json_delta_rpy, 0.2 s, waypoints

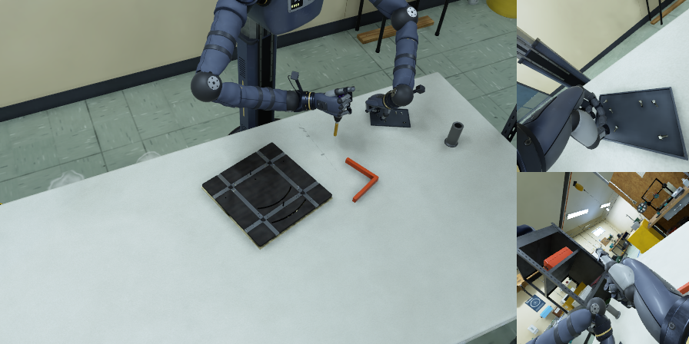R 474 -70 268, 27 96 13, 94 -29 18, 0, tips 65 95 80, 22 33 64, 5 30 59, -11 26 53, -28 40 72. L 447 128 10, 0 0 -100, 98 -21 0, 0, tips 18 -40 106, 19 -53 108, 6 -44 67, -10 -41 60, -21 -40 54. Base. Camera 1246 -1119 1369, -49 41 -77, 64 77 0

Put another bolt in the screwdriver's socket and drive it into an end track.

{"right": {"position": {"x": -0.2, "y": 0.1, "z": 0.3}, "rotation": {"roll": -0.3, "pitch": 0.0, "yaw": 0.0}, "thumb": {"thumb_x": -1.4, "thumb_y": 0.7, "thumb_z": 0.1}, "index": {"index_x": 0.0, "index_y": 0.4, "index_z": -1.9}, "middle": {"middle_x": -0.1, "middle_y": 2.3, "middle_z": -0.3}, "ring": {"ring_x": 0.6, "ring_y": 1.4, "ring_z": -2.0}, "little": {"little_x": 0.0, "little_y": 0.0, "little_z": -2.9}}, "left": {"position": {"x": 0.0, "y": -0.2, "z": 0.9}, "rotation": {"roll": -0.4, "pitch": 0.3, "yaw": 0.0}, "thumb": {"thumb_x": 0.5, "thumb_y": -2.2, "thumb_z": -1.1}, "index": {"index_x": 0.7, "index_y": 2.6, "index_z": -1.6}, "middle": {"middle_x": 0.0, "middle_y": 0.0, "middle_z": -0.1}, "ring": {"ring_x": 0.3, "ring_y": -0.1, "ring_z": 0.5}, "little": {"little_x": 0.4, "little_y": 0.0, "little_z": 0.0}}}
